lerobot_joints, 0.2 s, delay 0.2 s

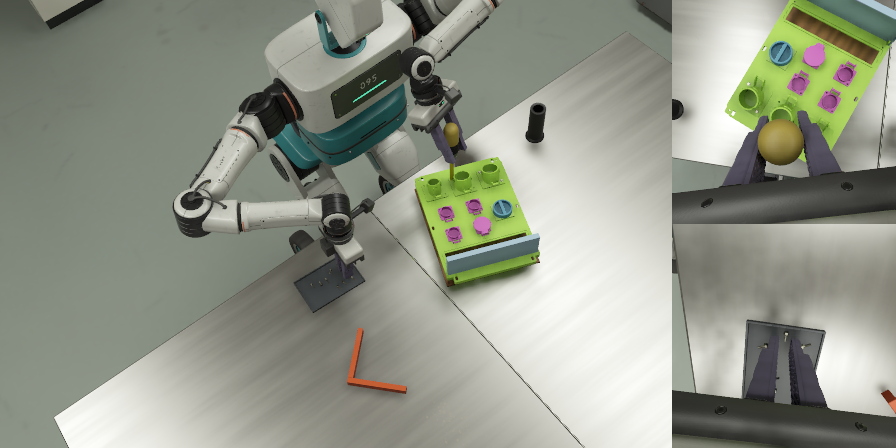R joints 106 62 -108 122 -87 86 -27, 377 -278 16, -1 -5 -100, 100 -9 0, 14. L joints 137 22 -104 123 -72 80 -71, 370 74 169, 37 9 -92, 26 -97 1, 35. Torso joints 205. Base. Camera 1211 -631 1663, -49 21 -85, 58 80 -14
{"right_j1.pos": 106.2, "right_j2.pos": 62.3, "right_j3.pos": -107.8, "right_j4.pos": 122.0, "right_j5.pos": -86.8, "right_j6.pos": 86.0, "right_j7.pos": -26.6, "right_grip.pos": 11, "left_j1.pos": 136.8, "left_j2.pos": 22.3, "left_j3.pos": -104.1, "left_j4.pos": 123.1, "left_j5.pos": -72.1, "left_j6.pos": 79.5, "left_j7.pos": -70.7, "left_grip.pos": 27, "t1.pos": 204.6, "forward.pos": 0.0, "left.pos": 0.0, "turn_left.pos": 0.0}

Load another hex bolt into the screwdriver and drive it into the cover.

{"right_j1.pos": 107.4, "right_j2.pos": 62.4, "right_j3.pos": -106.6, "right_j4.pos": 121.9, "right_j5.pos": -85.2, "right_j6.pos": 87.7, "right_j7.pos": -26.8, "right_grip.pos": 7, "left_j1.pos": 136.1, "left_j2.pos": 21.7, "left_j3.pos": -104.5, "left_j4.pos": 122.7, "left_j5.pos": -72.3, "left_j6.pos": 79.3, "left_j7.pos": -70.6, "left_grip.pos": 18, "t1.pos": 204.2, "forward.pos": 0.0, "left.pos": 0.1, "turn_left.pos": 0.0}
